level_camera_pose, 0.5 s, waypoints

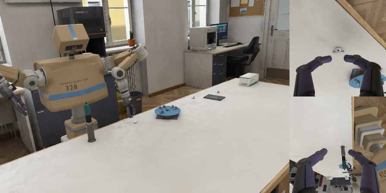R -593 367 1039, 39 90 20, -42 -1 91, 56, tips 0 -36 146, 0 36 146. L -116 598 1437, 25 97 -5, 21 0 98, 28, tips 0 23 130, 0 -22 130. Base. Camera 643, -2 31 95, 100 7 0
R352592510539590520458499591056t500500500i500500500 L471649609525597495521500598028t500500500i500500500 B500500500

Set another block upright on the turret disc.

R352592510539590519458499591055 L473661609529595493521501598028
